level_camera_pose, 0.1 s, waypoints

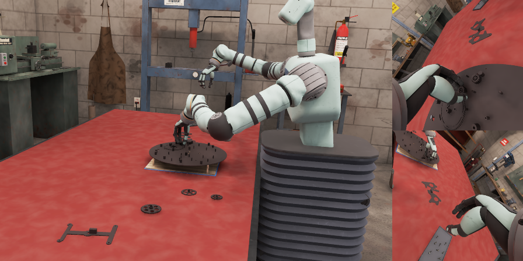R 70 268 2025, 0 100 0, -82 0 -58, 27, tips 13 20 105, 20 59 106, 5 59 105. L -39 444 1533, 2 100 -1, 66 -2 -75, 16, tips 12 -23 105, 20 -53 105, 5 -51 104. Base. Camera 501, 1 25 97, 100 -5 0
R518567756500600500418500442027t500500500i500500500m500500500 L490611633502600499566498425016t500500500i500500500m500500500 B500500500

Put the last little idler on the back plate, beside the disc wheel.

R517567756500600500419500442027 L490611633502600499564498423000t501494499i500500501m501499500 B500499500
